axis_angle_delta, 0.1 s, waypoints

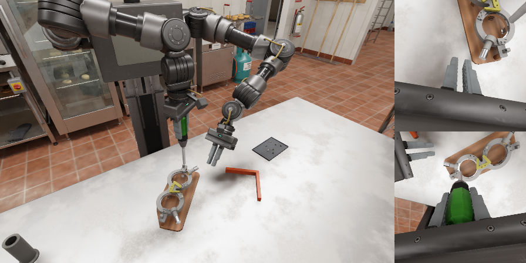R 491 34 241, 0 0 -100, 65 -76 1, 33. L 504 140 75, 32 -54 -78, -86 -50 0, 10. Base. Camera 1018 -119 642, -75 29 -59, 38 93 -2

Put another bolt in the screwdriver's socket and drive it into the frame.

right position: -7.7 3.6 1.8; rotation: 0.01 0.01 -1.00 23.9; gripper: 0.1
left position: -1.4 9.8 -0.6; rotation: 0.87 0.50 -0.03 14.1
base: 0.0 0.0 0.0
